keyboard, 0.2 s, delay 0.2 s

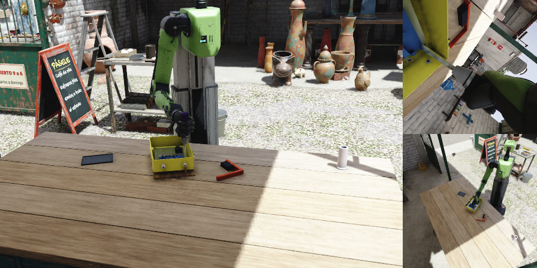R -113 629 1633, -32 0 -95, 94 11 -31, 0, tips 35 65 102, 19 34 72, 6 33 71, -9 29 67. Base. Camera 1590, -1 37 93, 100 3 0

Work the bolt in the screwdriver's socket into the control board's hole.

-
